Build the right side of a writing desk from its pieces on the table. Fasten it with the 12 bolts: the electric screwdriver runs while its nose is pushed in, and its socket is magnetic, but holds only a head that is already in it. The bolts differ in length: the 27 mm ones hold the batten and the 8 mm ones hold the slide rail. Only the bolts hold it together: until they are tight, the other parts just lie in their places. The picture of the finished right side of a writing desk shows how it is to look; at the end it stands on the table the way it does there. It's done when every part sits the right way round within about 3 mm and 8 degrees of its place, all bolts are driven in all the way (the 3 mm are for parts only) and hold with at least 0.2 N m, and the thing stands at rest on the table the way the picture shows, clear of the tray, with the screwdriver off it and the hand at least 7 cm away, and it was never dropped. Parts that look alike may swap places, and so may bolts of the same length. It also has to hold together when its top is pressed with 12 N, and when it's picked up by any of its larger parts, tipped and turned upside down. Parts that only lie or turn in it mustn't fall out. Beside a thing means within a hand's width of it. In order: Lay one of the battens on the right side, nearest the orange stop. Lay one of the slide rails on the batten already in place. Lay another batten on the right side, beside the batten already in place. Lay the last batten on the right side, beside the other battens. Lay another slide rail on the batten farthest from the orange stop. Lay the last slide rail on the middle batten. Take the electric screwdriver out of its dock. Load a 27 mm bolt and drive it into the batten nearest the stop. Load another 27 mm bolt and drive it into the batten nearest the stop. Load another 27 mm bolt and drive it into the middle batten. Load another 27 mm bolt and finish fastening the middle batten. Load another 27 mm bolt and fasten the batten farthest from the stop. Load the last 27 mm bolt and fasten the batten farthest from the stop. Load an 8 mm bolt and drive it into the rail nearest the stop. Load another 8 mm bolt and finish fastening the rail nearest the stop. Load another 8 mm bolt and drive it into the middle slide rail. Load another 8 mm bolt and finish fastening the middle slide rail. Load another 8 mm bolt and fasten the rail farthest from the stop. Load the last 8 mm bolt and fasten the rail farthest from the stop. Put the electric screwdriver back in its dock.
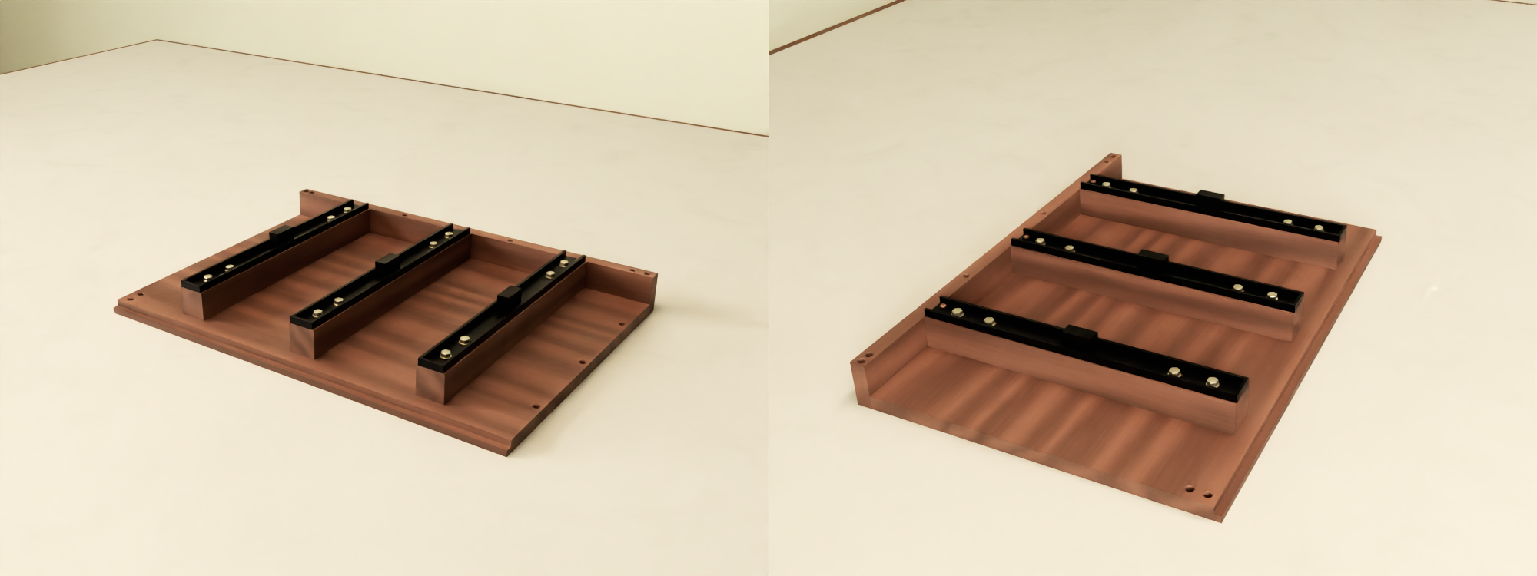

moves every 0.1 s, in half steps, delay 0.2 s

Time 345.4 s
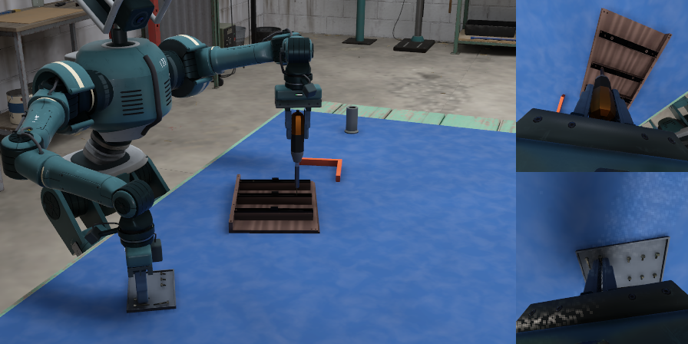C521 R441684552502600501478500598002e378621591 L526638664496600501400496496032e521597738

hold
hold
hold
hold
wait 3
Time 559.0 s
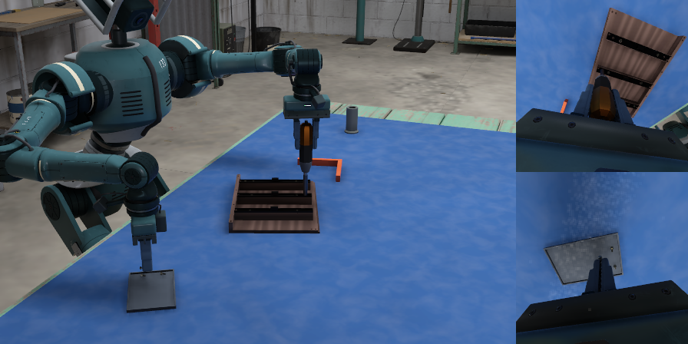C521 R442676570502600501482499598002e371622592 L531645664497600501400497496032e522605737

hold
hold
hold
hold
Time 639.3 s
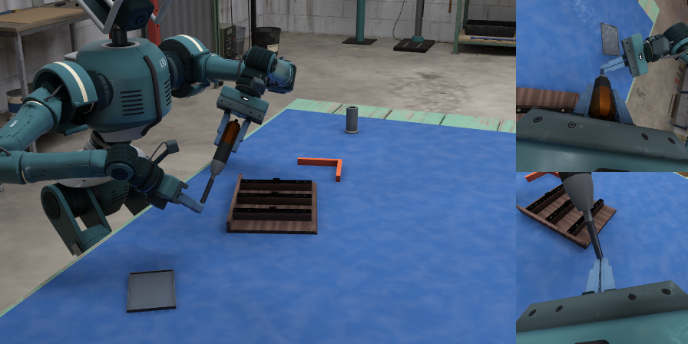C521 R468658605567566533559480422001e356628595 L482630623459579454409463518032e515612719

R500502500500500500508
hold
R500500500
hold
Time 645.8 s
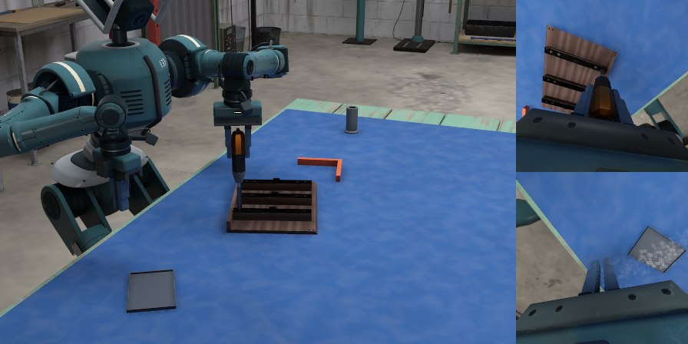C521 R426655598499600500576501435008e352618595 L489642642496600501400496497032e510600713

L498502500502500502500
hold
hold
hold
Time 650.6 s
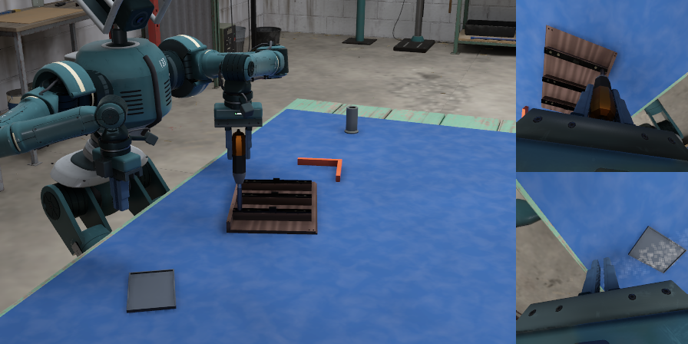C521 R426655598499600500576501435008e352618595 L490643642496600501400496497032e510600713

L500508500
hold
hold
hold
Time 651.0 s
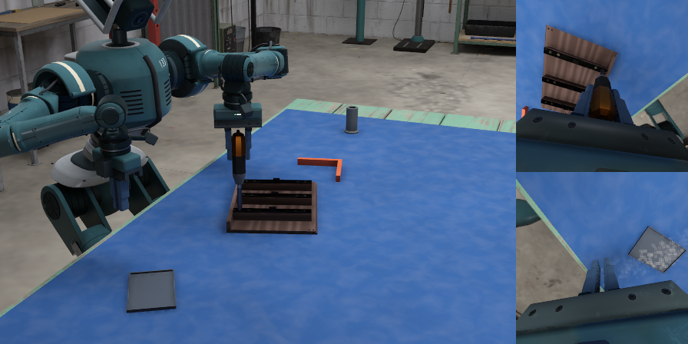C521 R426655598499600500576501435008e352618595 L489643642496600501400496497032e510601713

hold
L500508500
hold
hold
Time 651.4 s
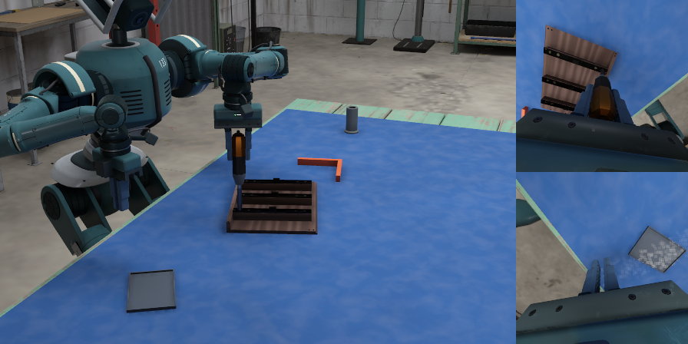C521 R426655598499600500576501435008e352618595 L490643642496600501400496497032e510601713

hold
hold
hold
hold
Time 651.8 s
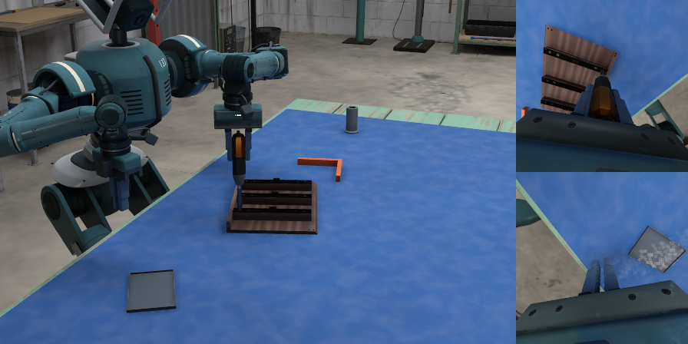C521 R426655598499600500576501435008e352618595 L490643642496600501400496497032e510601713

hold
hold
hold
L500508500
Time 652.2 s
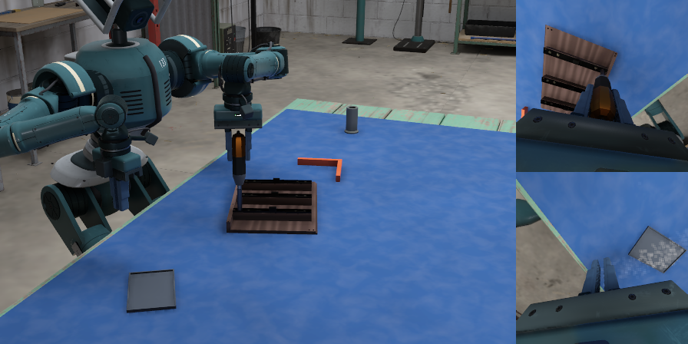C521 R426655598499600500576501435008e352618595 L490644642496600501400496497032e510601713

hold
L500510502
hold
hold
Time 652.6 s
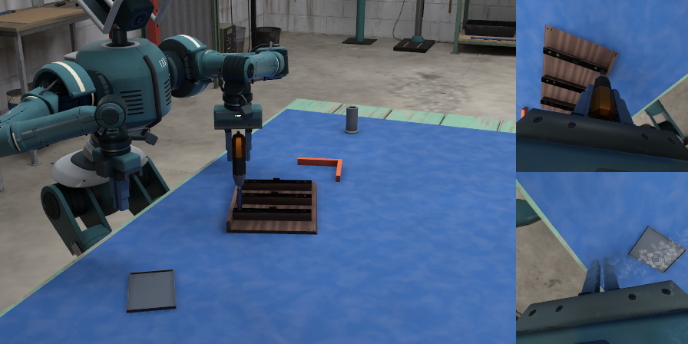C521 R426655598499600500576501435008e352618595 L490644642496600501400496497032e510601713

L500510500
hold
L500510500
hold
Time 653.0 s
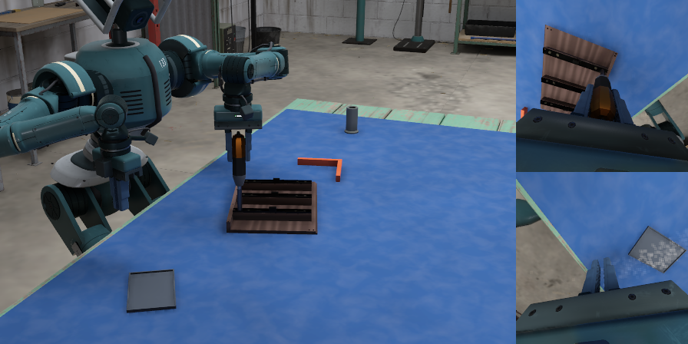C521 R426655598499600500576501435008e352618595 L490644642496600501400496497032e510601713

L500510500
hold
hold
hold
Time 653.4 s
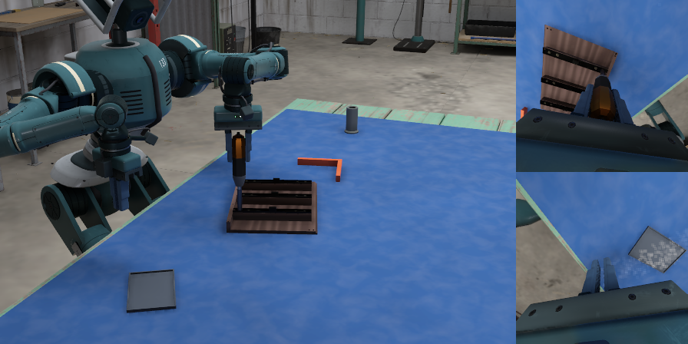C521 R426655598499600500576500435008e352618595 L490644642496600501400496497032e510601713

hold
hold
hold
hold
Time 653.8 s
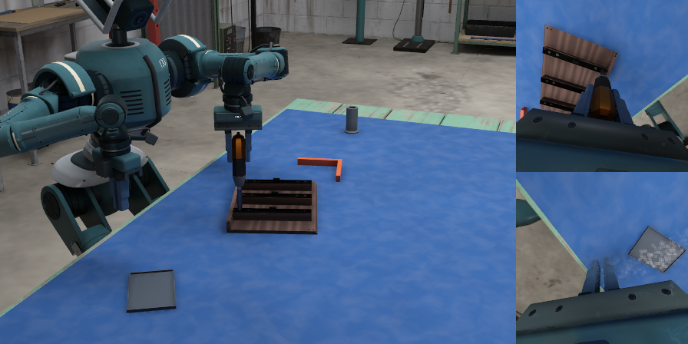C521 R426655598499600500576501435008e352618595 L490644642496600501400496497032e510601713

hold
hold
hold
hold
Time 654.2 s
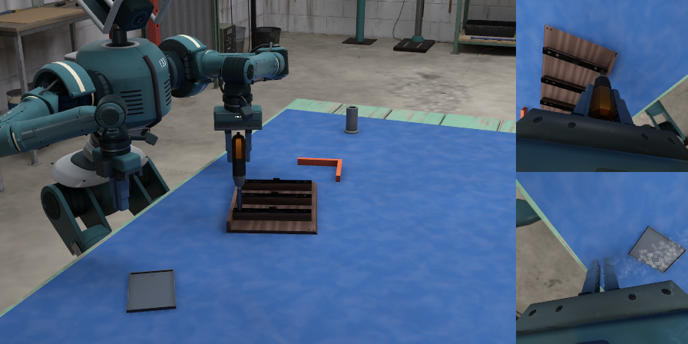C521 R426655598499600500576501435008e352618595 L490644642496600501400496497032e510601713

hold
hold
hold
hold
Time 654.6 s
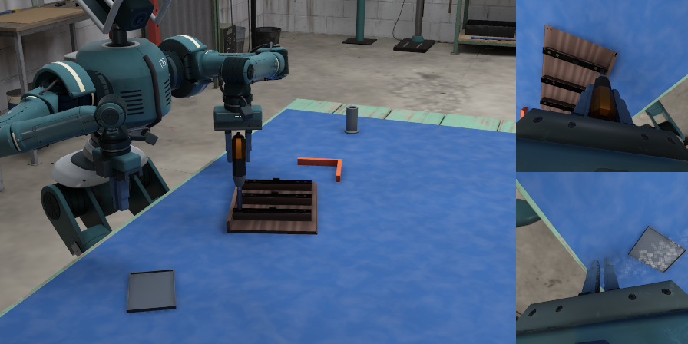C521 R426655598499600500576500435008e352618595 L490644642496600501400496497032e510601713

hold
hold
hold
hold
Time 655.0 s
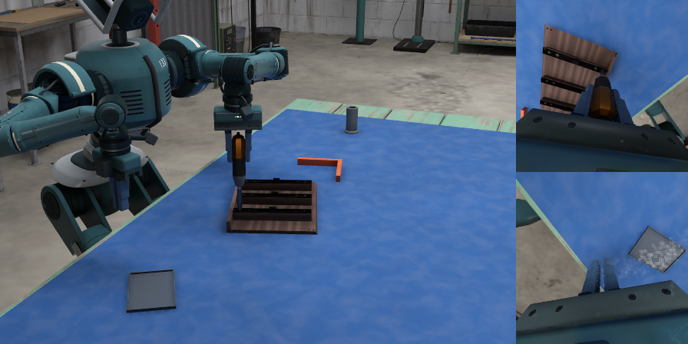C521 R426655598499600500576500435008e352618595 L490644642496600501400496497032e510601713

hold
hold
hold
hold
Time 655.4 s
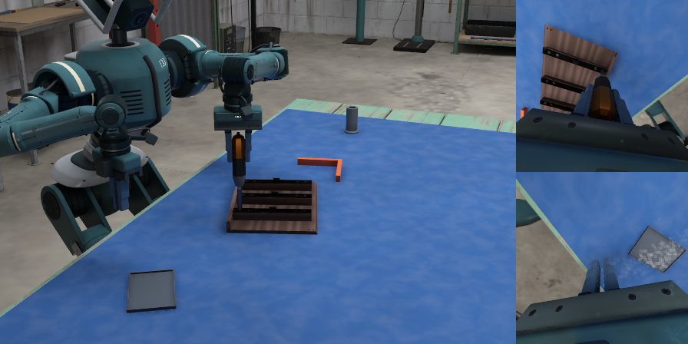C521 R426655598499600500576500435008e352618595 L490644642496600501400496497032e510601713

hold
hold
hold
hold
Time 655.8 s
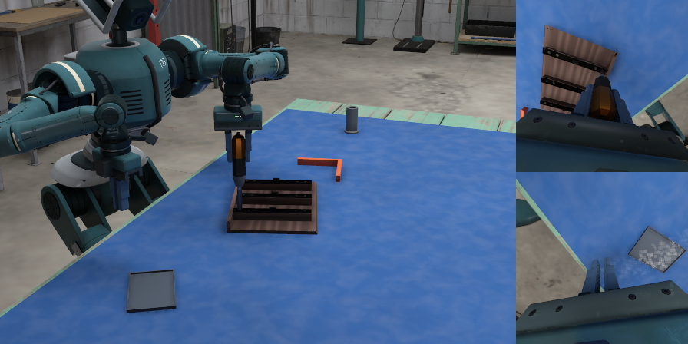C521 R426655598499600500576500435008e352618595 L490644642496600501400496497032e510601713

hold
hold
hold
hold
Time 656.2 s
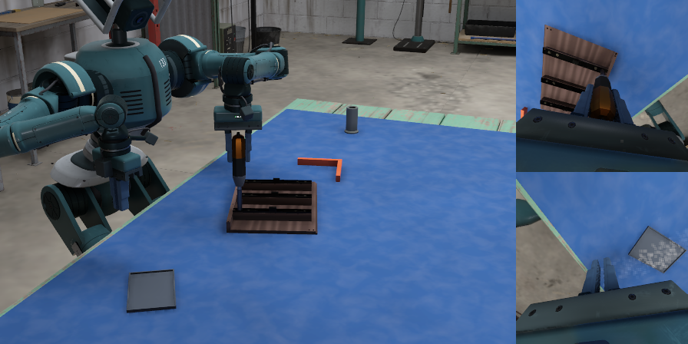C521 R426655598499600500576500435008e352618595 L490644642496600501400496497032e510601713

hold
hold
hold
hold
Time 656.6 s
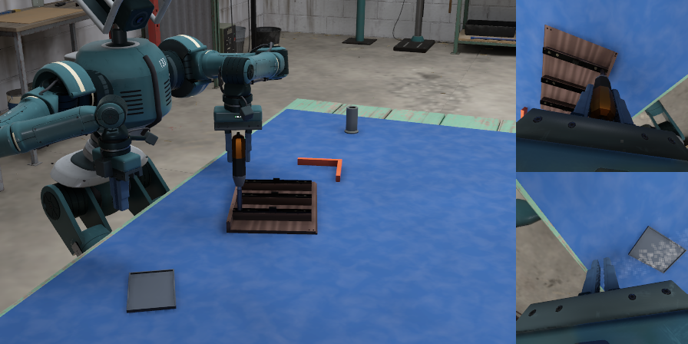C521 R426655598499600500576500435008e352618595 L490644642496600501400496497032e510601713

hold
hold
hold
hold
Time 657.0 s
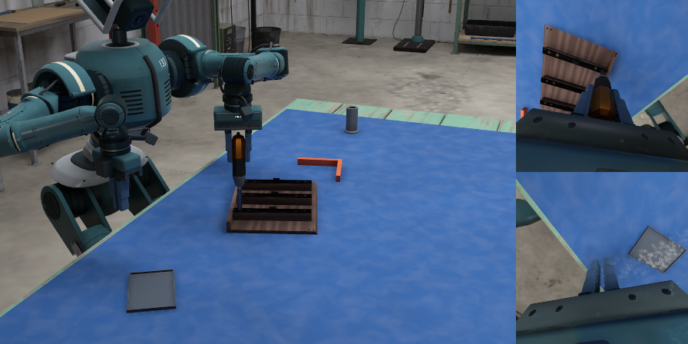C521 R426655598499600500576500435008e352618595 L490644642496600501400496497032e510601713

L500506502
L502502502500500502500
L506500501501500508500
L514500502503500516500
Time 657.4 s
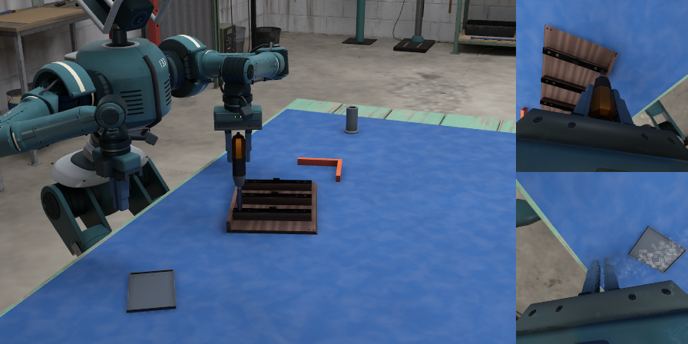C521 R426655598499600500576501435008e352618595 L490644642496600501400496497032e510601713

L527502501502500526500
L536506500504500534500
L540508499505500538500
L538510499505500538500
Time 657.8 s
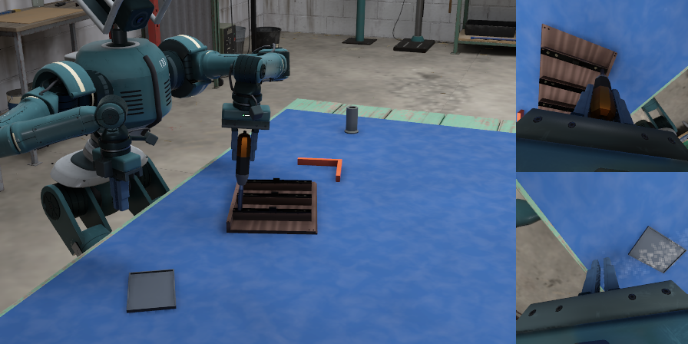C521 R426655598499600500576501435008e352618595 L493644642486599501401486497032e511603714

L532510498504500532500
L526506499502502526500
L520498501501502516500
L514488502501500508500
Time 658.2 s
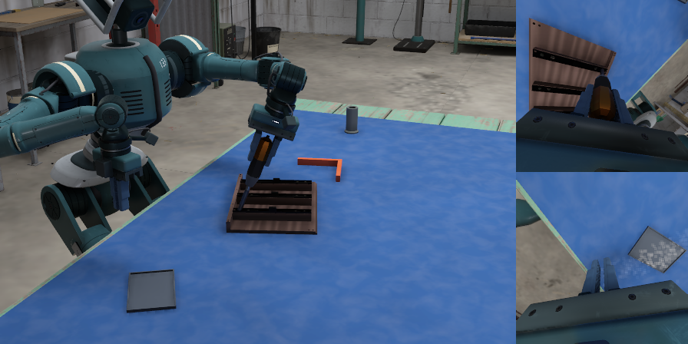C521 R426655598499600500576501435008e352618595 L502646641460591504408460496032e511608713

L516476501
L520472509500496500500
L527472528501492496500
L537474548505488495500
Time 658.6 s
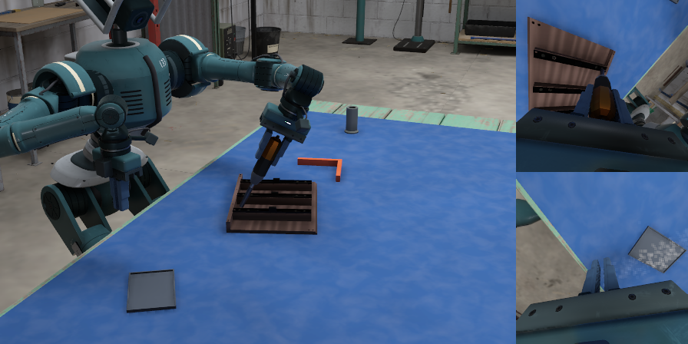C521 R426655598499600500576501435008e352618595 L506644641453588505412453496032e509608710

L546478565507482493500e541480570
Re498496500 L550484577507476493500
L554484586507474493500e538482589
L553486584509476492500e527470585
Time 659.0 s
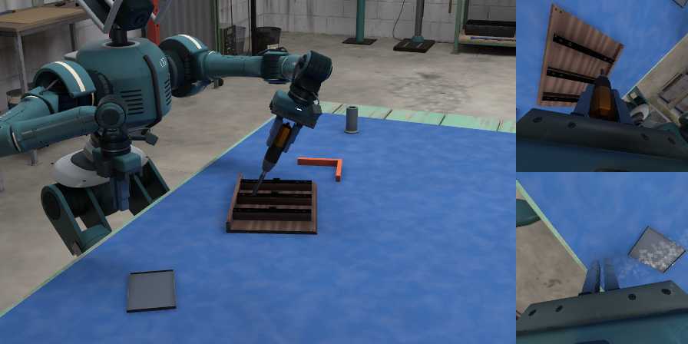C521 R426655598499600500576501435008e352617595 L513639651456590503411457486032e515605720

L551482584508476490500
L552484586508476490500
L554486586509476492500e509484576
L554482586509476492500e502472573
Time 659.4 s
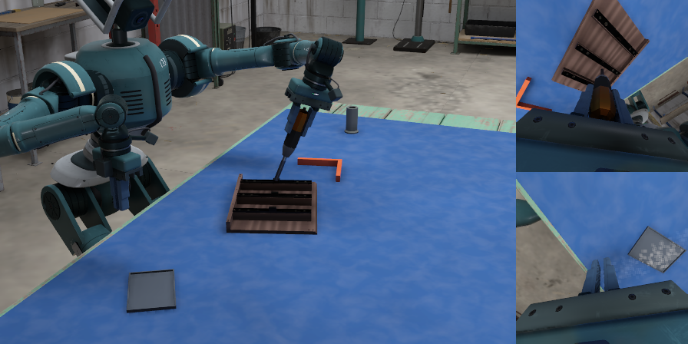C521 R426654598499600500576500435008e352617595 L525636670462593500413465466032e522600740

L552480586508476490500
L551482584508474490500
L553488584508474490500
L552486586507476491500
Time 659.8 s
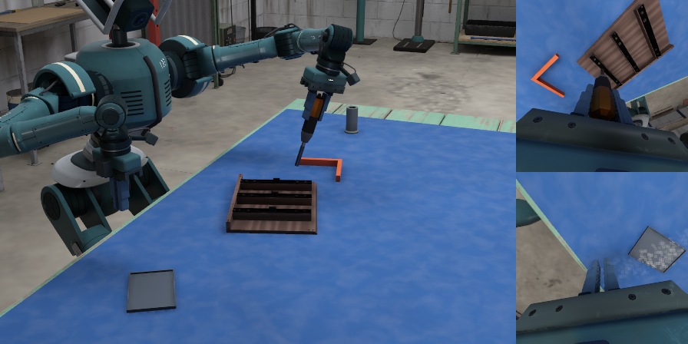C521 R426655598499600500576501435008e352618595 L537633690469595500419473448032e524596757

L552486586505474491500
L554484586505474491500e486484557
L553486584505474491500
L553484582503474491500e486492545
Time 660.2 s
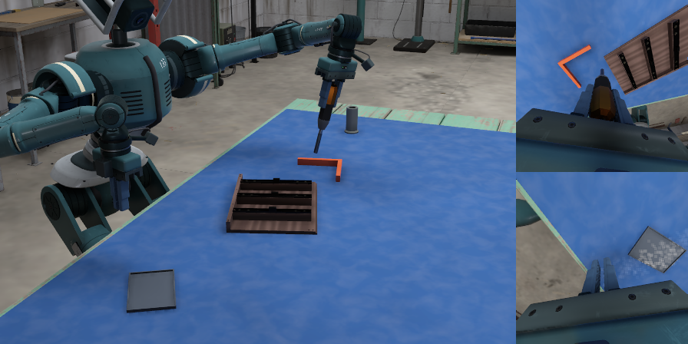C521 R426655598499600500576501435008e352618595 L549630709476597499429482432032e523596770

L555486582503474491500
L555484582503474491500
L551486582503474491500
L550486587503474491500
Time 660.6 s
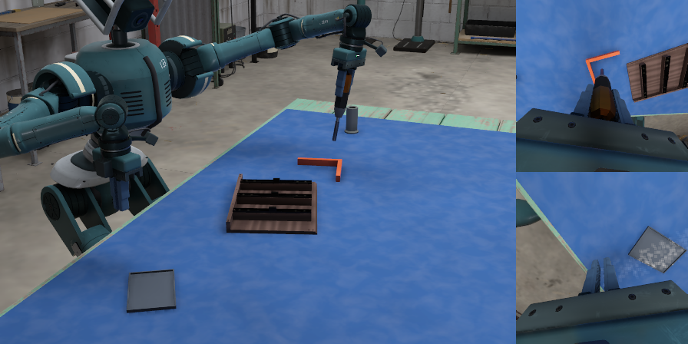C521 R426655598499600500576501435008e352618595 L561627728483598497444487418032e520594781

L550486589503474491500
L550488587503476491500
L551488581505476491500
L545488569503480491500
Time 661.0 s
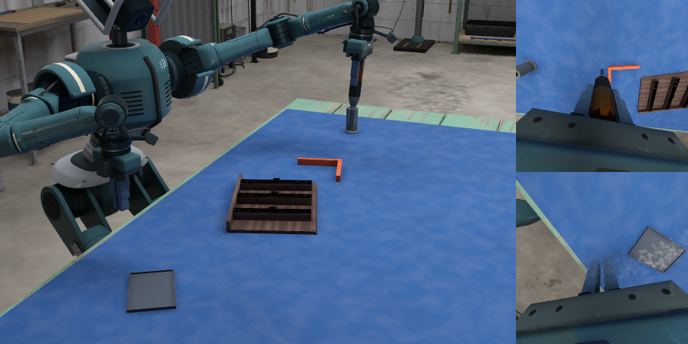C521 R426655598499600500576501435008e352618595 L572624747490599496460492409032e518594787

L531490549503486493500
L517492529501492496500
L506494509502496498500
hold
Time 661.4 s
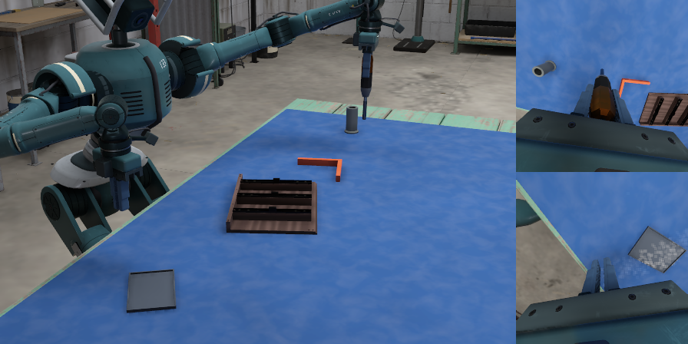C521 R426655598499600500576501435008e352618595 L582622762496600496475495403032e517594788

L500498500
hold
hold
B500500501
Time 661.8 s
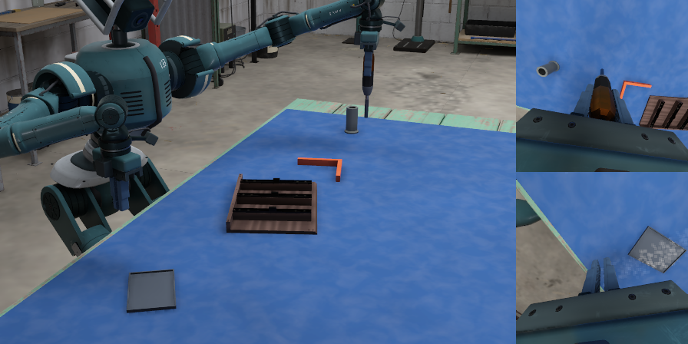C521 R426655598499600500576501435008e352618595 L582622764497600497476496403032e517594788

B501503510
B501509527
B502514545
L501500504498500500500 B503517556
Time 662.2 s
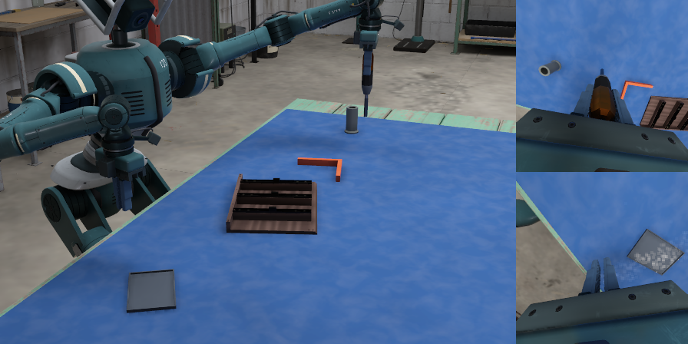C521 R429655599499600500578501437008e354618595 L582622768497600497478497402032e517594789

B503519560
B502518555
B502514544
B501508528
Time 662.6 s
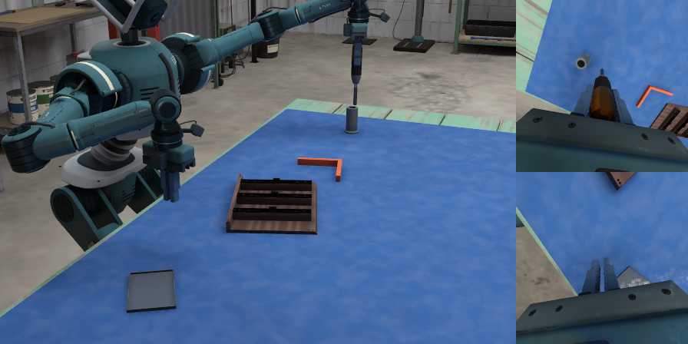C521 R455655611499600499587501451008e380618594 L577622803498600496495496400032e510594812

hold
hold
hold
hold
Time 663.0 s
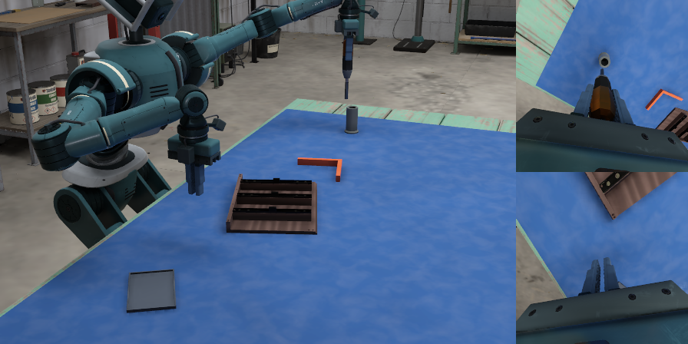C521 R465655617499600499590501457008e395618595 L573622818498600496502496400032e504594824

hold
hold
hold
hold
hold
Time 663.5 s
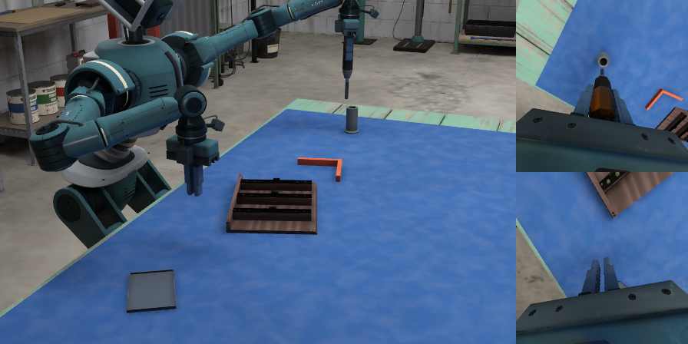C521 R464655617499600499590501457008e394618595 L573622817498600496502496400032e504594824

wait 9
L502500500
L506502499
L510508500
L516514499
L520518501
L516518501
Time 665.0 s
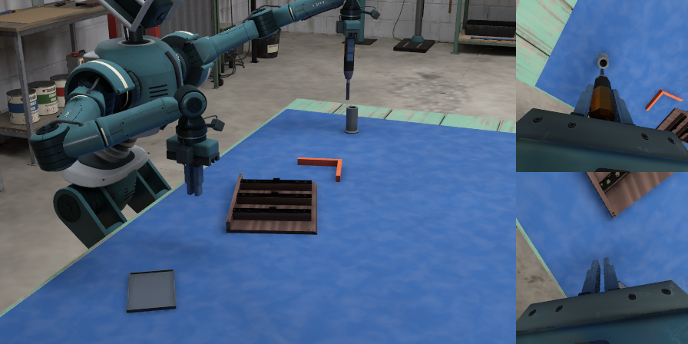C521 R465655617499600499590501457008e394618595 L574623817498600496502496400032e505594823

L510518500
L504518499
L500518498
L498514498
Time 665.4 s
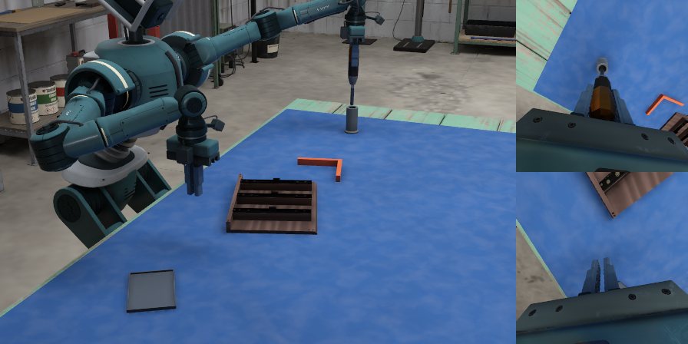C521 R465655617499600499590501457008e394618595 L578628817498600496502496400032e507595820

L498508500
L498504500
L500502500
L500500500
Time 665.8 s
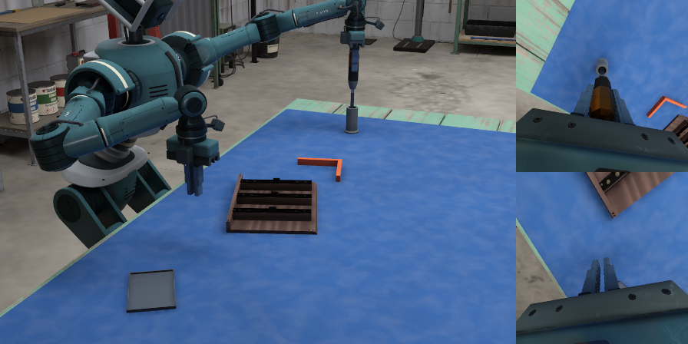C521 R465655617499600499590501457008e394618595 L578631817498600496502496400032e506597821

hold
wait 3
L500500500
L500508500
L500522498
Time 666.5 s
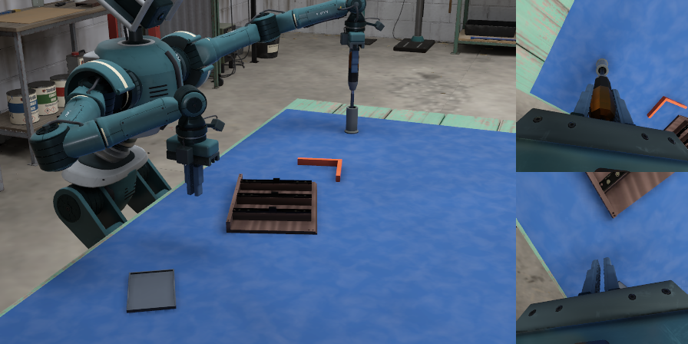C521 R465655617499600499590501457008e394618595 L578632817498600496502496400032e506597822

L500536498
L500542498
L500542500
L500532502
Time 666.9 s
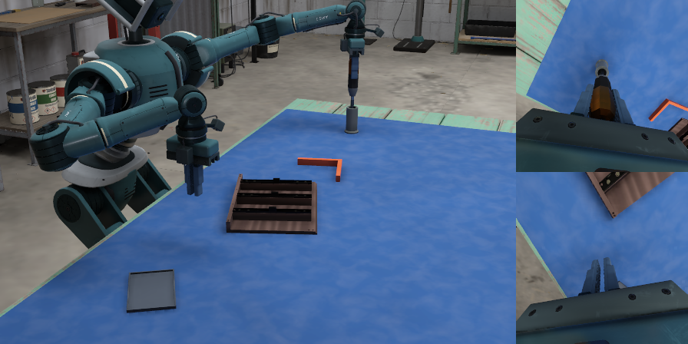C521 R465655617499600499590501457008e394618595 L578639817498600496502496400032e506599823

L500520500
L500510500
L500508500
L498510500
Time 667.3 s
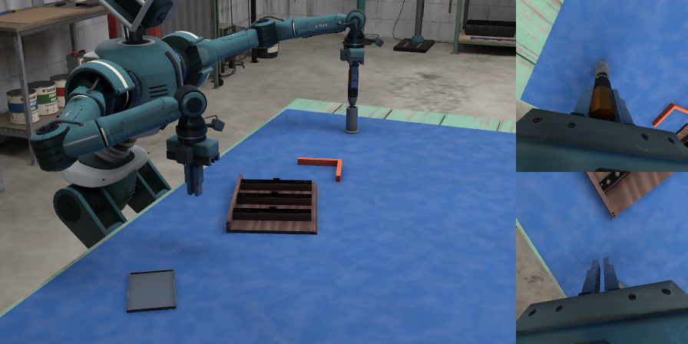C521 R465655617499600499590501457008e394618595 L578645817498600496502496400032e505602825

L498510500
L500508500
L500508498
L500506498
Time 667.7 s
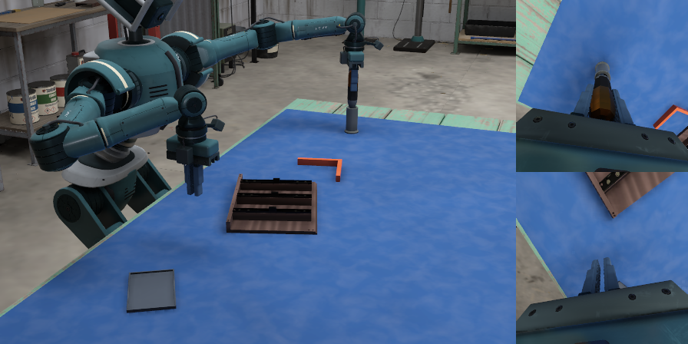C521 R465655617499600499590501457008e394618595 L578648817498600496502496400032e505603825

L500502500
L500500500
L498500500
hold
hold
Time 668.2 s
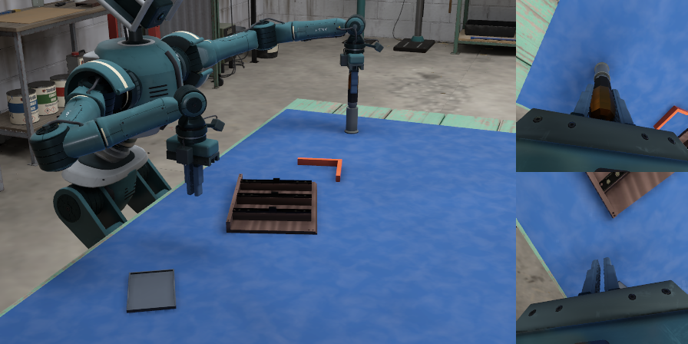C521 R464655617499600499590501457008e394618595 L578649817498600496502496400032e505604825

hold
hold
L500502500500500502524
hold
hold
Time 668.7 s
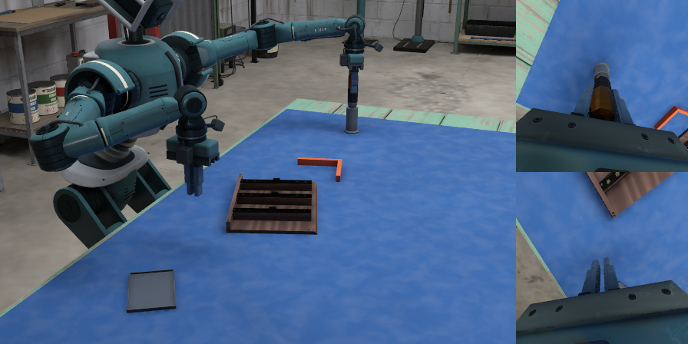C521 R464655617499600499590501457008e394618595 L578649817499600496502496400032e505604826

hold
hold
hold
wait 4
L500498500
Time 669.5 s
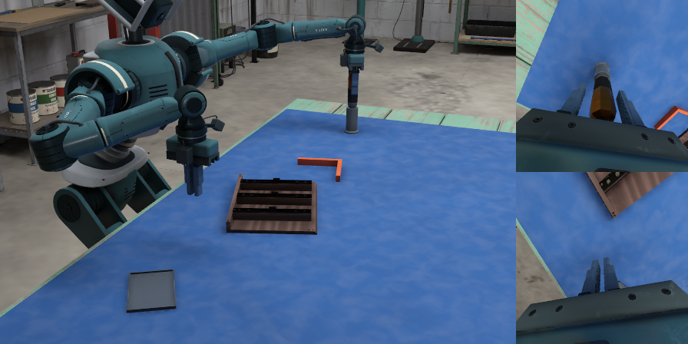C521 R464655617499600499590501457008e394618595 L578650817498600496502496400056e505604825

L500490500
L498480500
L498464500
L498450500
L500438500
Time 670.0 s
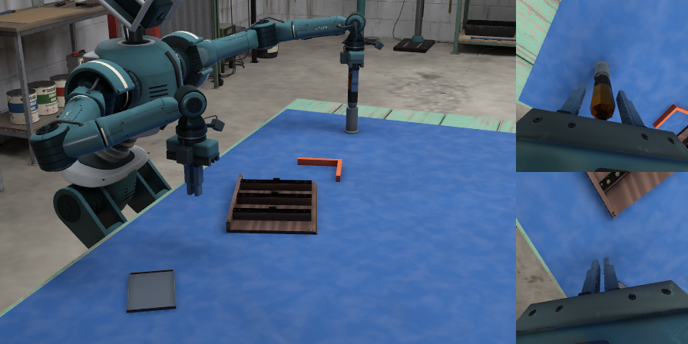C521 R464655617499600499590501457008e394618595 L578646817498600496502496400056e505603825

L500432500
L500436498
L500444500
L500460500
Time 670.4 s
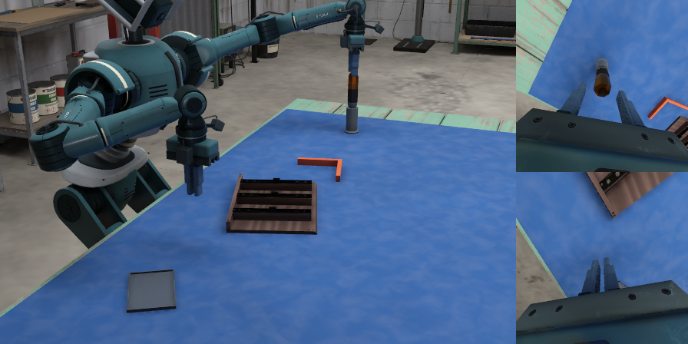C521 R464655617499600499590501457008e394618595 L578632817498600496502496400056e506598822

L500476500
hold
L500498500
hold
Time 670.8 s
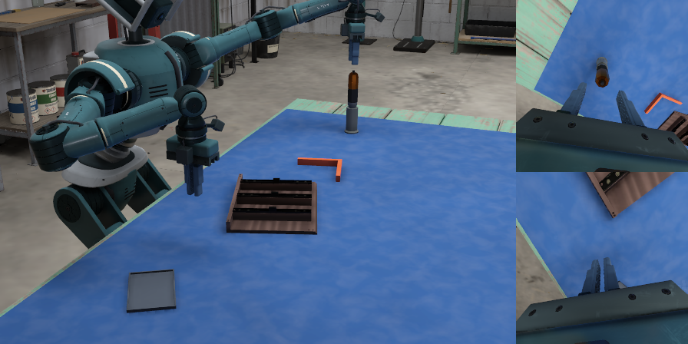C521 R464655617499600499590501457008e394618595 L578625817498600496502496400056e507594819

hold
hold
hold
hold
